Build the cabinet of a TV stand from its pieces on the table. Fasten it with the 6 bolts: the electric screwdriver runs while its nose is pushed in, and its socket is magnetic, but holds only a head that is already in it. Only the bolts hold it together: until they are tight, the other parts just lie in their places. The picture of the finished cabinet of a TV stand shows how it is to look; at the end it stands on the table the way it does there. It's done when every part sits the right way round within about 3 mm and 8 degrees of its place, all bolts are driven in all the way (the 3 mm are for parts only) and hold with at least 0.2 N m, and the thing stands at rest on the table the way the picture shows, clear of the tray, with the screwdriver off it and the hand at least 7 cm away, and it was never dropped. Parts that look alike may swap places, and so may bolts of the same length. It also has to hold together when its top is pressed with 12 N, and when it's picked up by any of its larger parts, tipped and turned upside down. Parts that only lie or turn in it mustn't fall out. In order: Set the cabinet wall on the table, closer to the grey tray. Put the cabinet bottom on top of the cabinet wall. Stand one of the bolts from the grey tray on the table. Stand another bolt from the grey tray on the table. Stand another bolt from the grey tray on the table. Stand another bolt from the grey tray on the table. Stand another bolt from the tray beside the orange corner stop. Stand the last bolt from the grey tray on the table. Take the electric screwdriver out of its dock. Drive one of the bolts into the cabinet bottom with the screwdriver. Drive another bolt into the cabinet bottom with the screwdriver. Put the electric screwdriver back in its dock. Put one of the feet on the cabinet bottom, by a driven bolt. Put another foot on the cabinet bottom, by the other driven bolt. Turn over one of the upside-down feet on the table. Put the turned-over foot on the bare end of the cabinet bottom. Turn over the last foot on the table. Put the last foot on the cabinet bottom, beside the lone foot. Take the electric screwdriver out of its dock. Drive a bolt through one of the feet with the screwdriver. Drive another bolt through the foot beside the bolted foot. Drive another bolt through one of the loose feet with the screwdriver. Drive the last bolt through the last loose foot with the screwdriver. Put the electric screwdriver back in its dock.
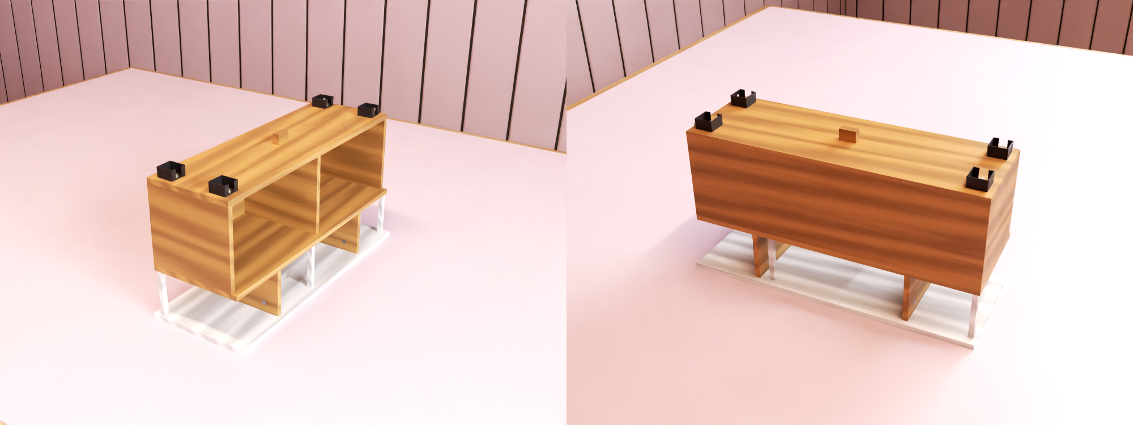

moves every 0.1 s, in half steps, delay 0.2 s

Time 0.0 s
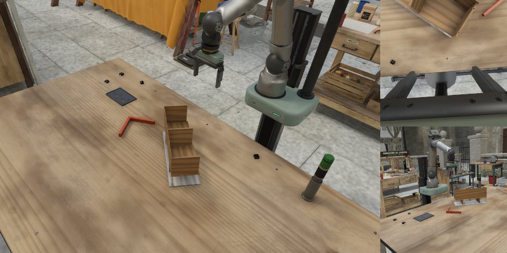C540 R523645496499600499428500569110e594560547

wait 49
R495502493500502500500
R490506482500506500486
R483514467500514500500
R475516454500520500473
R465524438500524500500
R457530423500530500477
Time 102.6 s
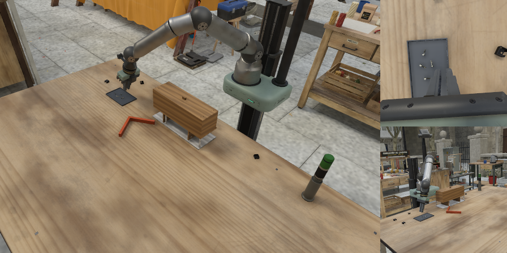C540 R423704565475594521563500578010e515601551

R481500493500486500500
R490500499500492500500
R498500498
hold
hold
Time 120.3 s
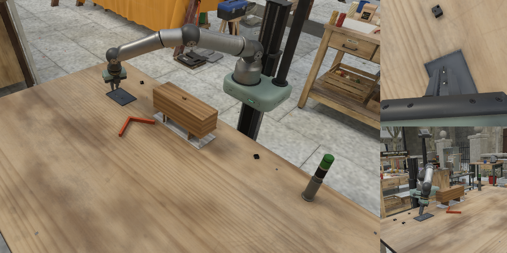C540 R409704564483594530587500550013e505621552

hold
hold
R500500500500500500503
hold
R500500500500500500497
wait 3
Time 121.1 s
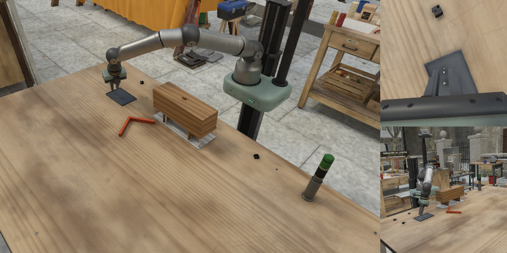C540 R409704565483594530587500550016e505621552

hold
hold
R500500500500500500503
hold
R500500500500500500497
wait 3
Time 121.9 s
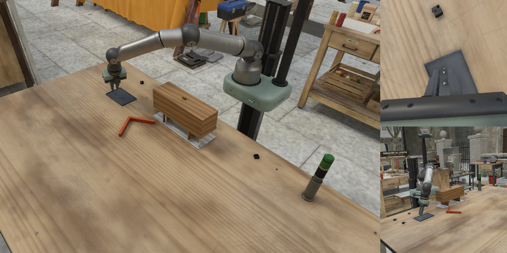C540 R409704565483594530587500550013e505621552

hold
hold
R500500500500500500503
hold
hold
hold
R500500500500500500497
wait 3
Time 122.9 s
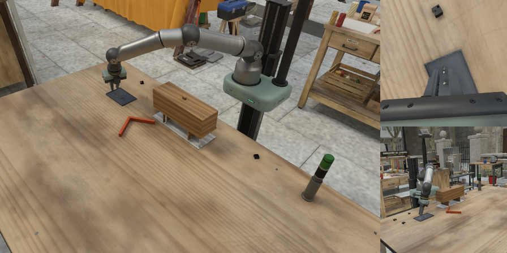C540 R409704564483594529587500550013e505621552

R500502500
R500518500500504500500
R498540500500508498503
R498542500500508498500e486528510
R500522500500504500497
R500504502
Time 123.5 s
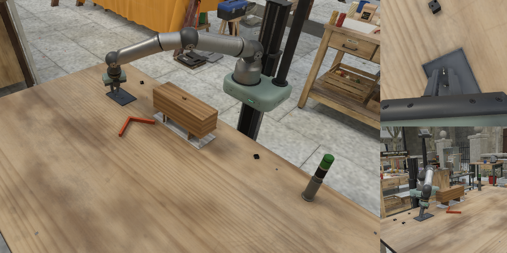C540 R409710564485594530588499547016e503624552

hold
hold
hold
hold
R500500500500500500503
hold
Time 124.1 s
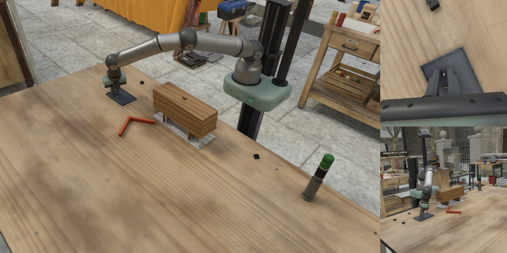C540 R409711565485594530589499546013e502626553

R500500500500500500497
hold
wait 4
R500500500500500500503
R500502500
R500504500
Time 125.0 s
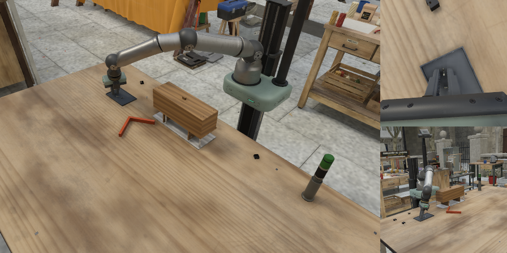C540 R409711565485594530589499546013e502626553

R500506500500502500497
hold
R500506500500500500500
R500508500500500500497
hold
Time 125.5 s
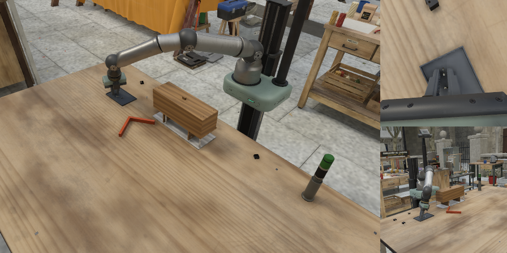C540 R409712564485594531589500545013e502626553

R500506500500500500497
hold
hold
R500504500
hold
hold
R500506500
hold
hold
hold
hold
R500504500
hold
R500506500
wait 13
R500504500
R500502500
R500496500
R502490500
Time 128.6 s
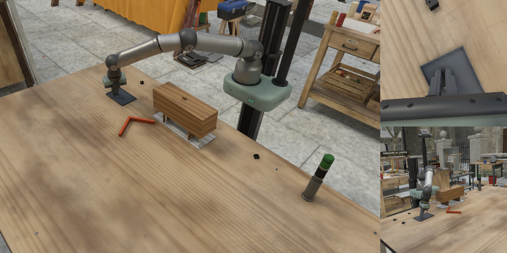C540 R409712564485594531589500545006e502626553

R509482497500500500497
R517476492498502498500
R528476486496506497500
R539480480492510497500
R549482473483512493500
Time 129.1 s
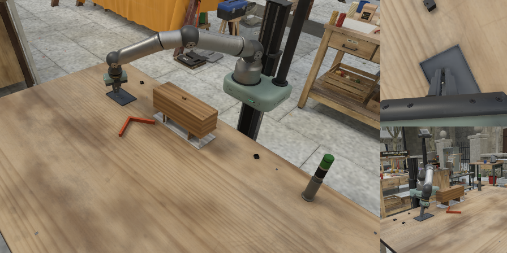C540 R411707563486594530590499544006e504622552

R553488470473514488500
R553494470462512484500
R551498467454510483508
R545498468446508482500
R539500467440508481500
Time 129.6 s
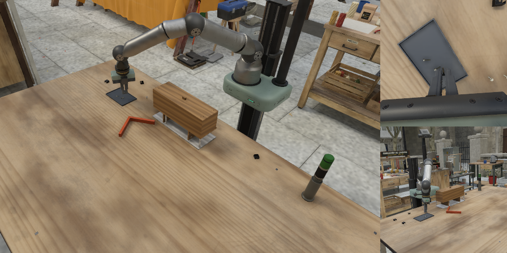C540 R425704555498600507594500534006e509609554

R537502469438506481500
R539504469438504481500
R539504469438502483500
R536506473440500485500
R534508475444500484500
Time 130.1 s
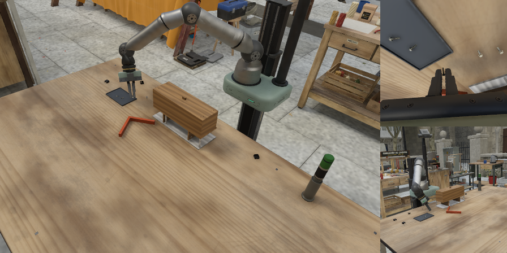C540 R436705548512590458596500528006e505605575

R530508478449500486500
R522508485457500490500
R518508490469500491500
R511508494481500495500
R507506497490500497500
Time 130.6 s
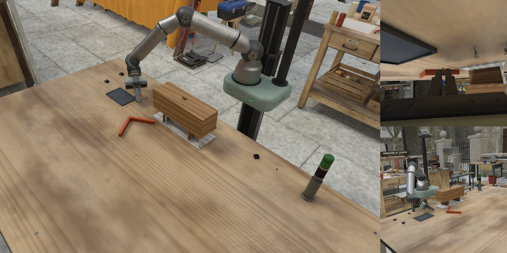C540 R444707541522557421596501528006e499615593

hold
hold
R500502500
hold
hold
hold
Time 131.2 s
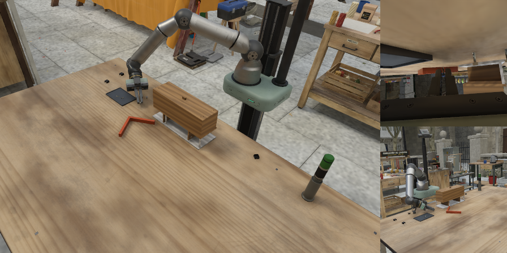C540 R446708540524549416596501528006e498618595

hold
hold
R500504500500500498500
R500510500501500494500
R500512500501500492500
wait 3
